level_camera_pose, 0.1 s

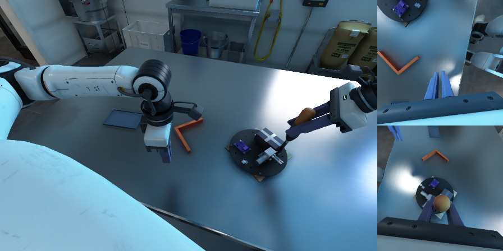R 321 406 364, -46 85 27, 47 -2 88, 34. L -64 443 283, 1 100 0, -5 0 -100, 9. Base. Head 33 47. Camera 1322, 0 74 68, 100 0 0
R580601341454585527547498588034 L484611321501600500495500400009 B500500500 E500500

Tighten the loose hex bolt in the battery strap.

R580598341453584527547498588000 L484611321501600500495500400010 E499500
